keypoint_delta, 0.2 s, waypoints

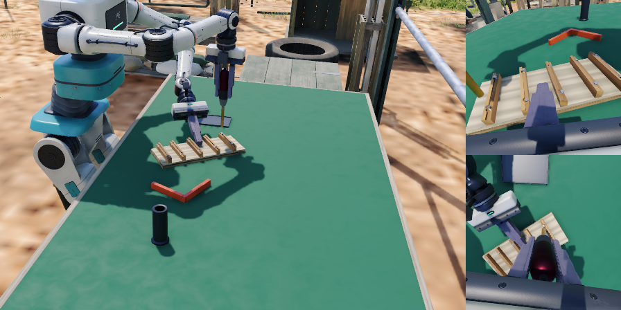R 5 642 1656, 0 100 1, 97 0 -24, 33. L -74 808 1605, 30 45 -84, -94 0 -34, 0. Base. Camera 1598, 3 47 88, 100 -6 0

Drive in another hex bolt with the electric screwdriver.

R501507502532500492469500508 L500508501498505503498506503 B500500500
